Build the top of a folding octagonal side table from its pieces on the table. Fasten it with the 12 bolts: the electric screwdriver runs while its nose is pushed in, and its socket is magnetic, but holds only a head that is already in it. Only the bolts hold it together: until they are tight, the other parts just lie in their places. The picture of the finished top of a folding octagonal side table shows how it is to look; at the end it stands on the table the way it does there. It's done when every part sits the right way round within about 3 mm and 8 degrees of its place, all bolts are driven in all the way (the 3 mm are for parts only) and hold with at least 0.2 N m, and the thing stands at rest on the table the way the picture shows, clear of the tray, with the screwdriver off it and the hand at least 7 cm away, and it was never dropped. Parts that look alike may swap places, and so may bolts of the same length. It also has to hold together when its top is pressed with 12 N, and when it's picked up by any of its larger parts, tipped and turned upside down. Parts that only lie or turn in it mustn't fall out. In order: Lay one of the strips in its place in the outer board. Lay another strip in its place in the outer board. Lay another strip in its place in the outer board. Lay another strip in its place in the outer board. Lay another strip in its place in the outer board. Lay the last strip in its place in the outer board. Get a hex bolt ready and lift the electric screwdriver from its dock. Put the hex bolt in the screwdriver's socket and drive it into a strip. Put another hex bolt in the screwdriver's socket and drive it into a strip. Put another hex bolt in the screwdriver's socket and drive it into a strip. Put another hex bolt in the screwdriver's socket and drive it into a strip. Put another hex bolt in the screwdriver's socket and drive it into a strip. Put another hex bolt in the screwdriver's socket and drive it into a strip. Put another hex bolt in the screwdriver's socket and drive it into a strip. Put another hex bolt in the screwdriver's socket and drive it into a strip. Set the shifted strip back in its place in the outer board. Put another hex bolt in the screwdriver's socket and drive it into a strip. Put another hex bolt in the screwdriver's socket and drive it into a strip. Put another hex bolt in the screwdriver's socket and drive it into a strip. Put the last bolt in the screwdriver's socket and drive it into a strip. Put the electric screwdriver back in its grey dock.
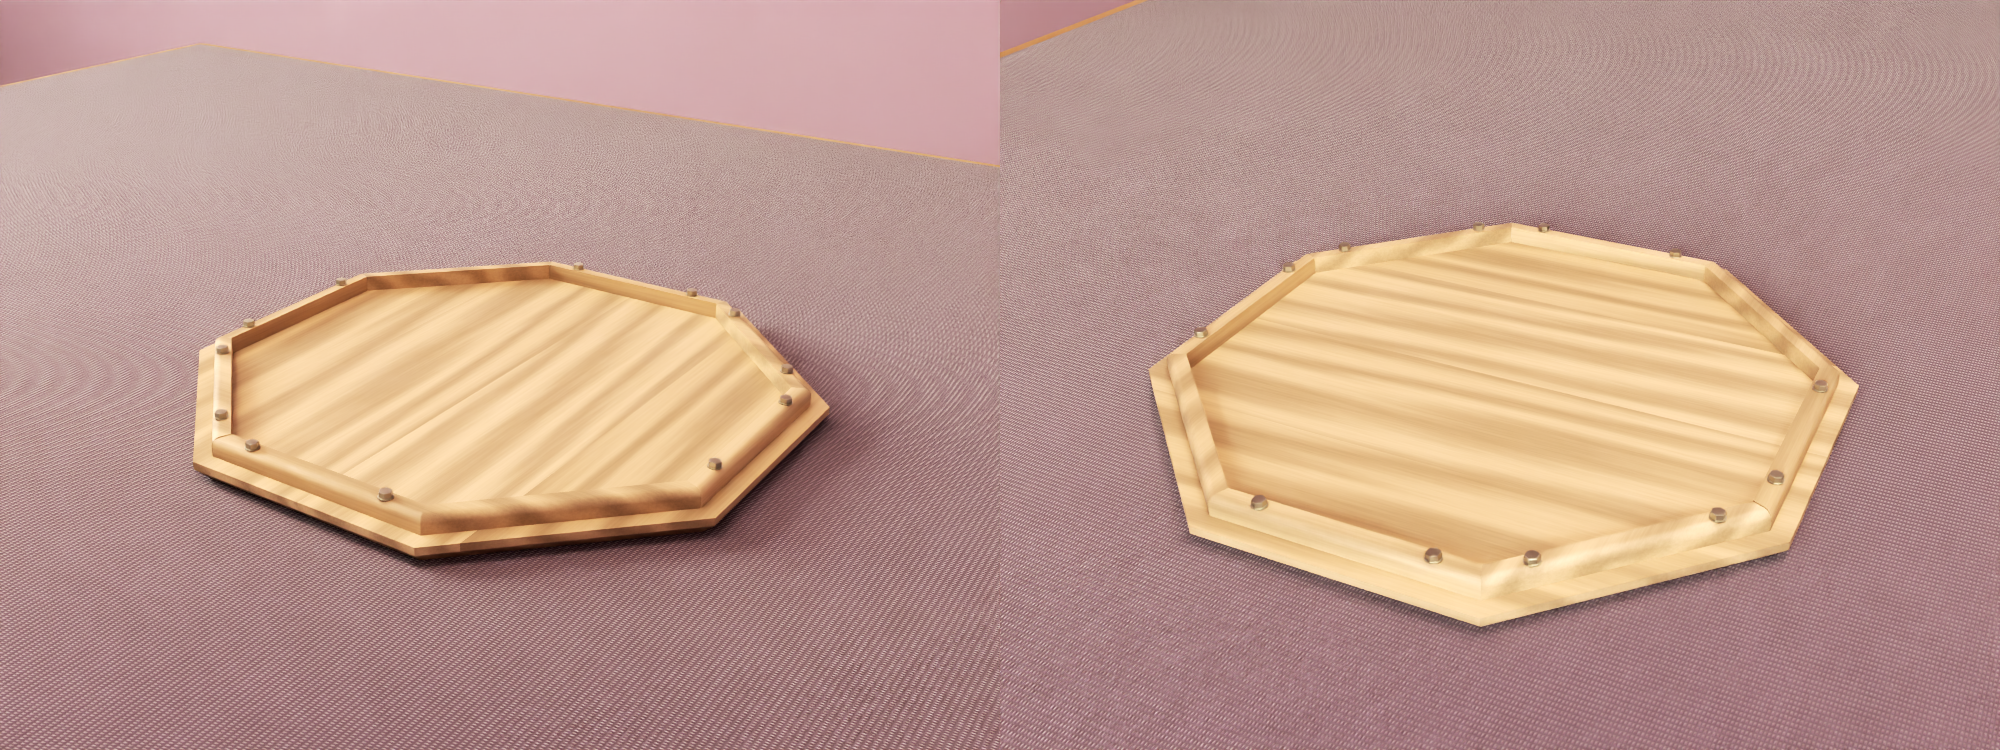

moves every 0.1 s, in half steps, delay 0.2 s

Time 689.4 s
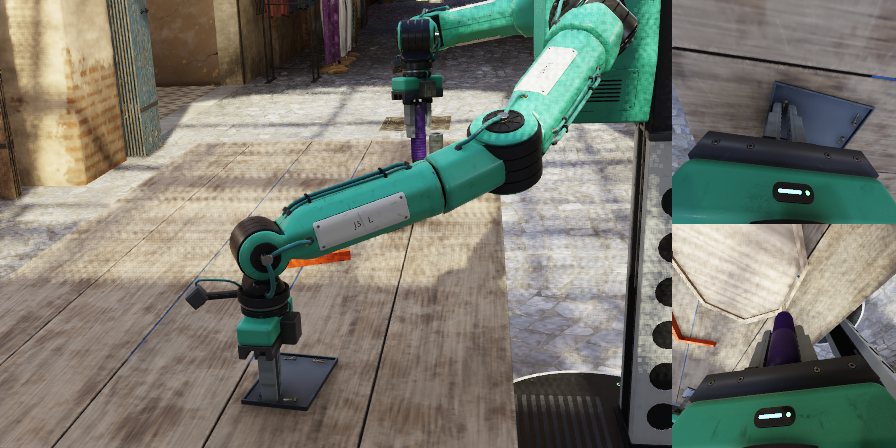C518 R544601713500600493580504559033e557552807 L476646510500600500519500598009e562569540

R501504494 L502486503
R503506501 L505472511500502500500
R504508502 L510460531502508499500e516482481
R503508501 L513460558508514497500
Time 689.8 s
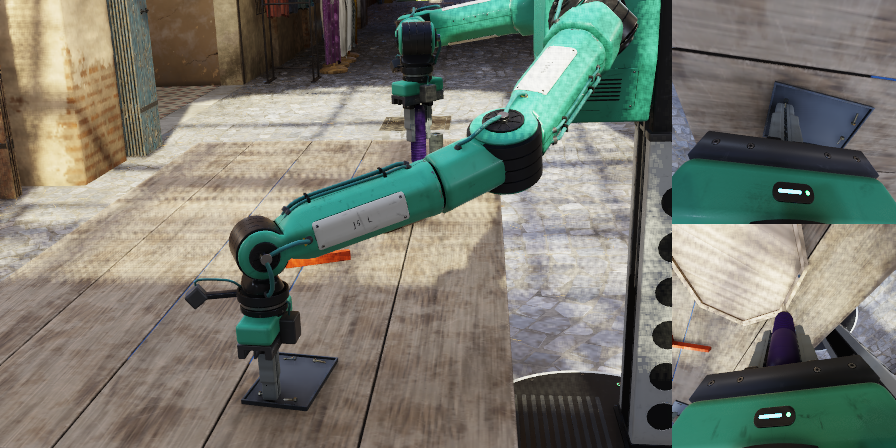C518 R544602710500600500580500559033e553552802 L476644510500600500520500598002e563568539

L515466580511520495500
R502506499 L516474598514526496500
R503506501 L518484604514528496500
R504506502 L519490606514528496500
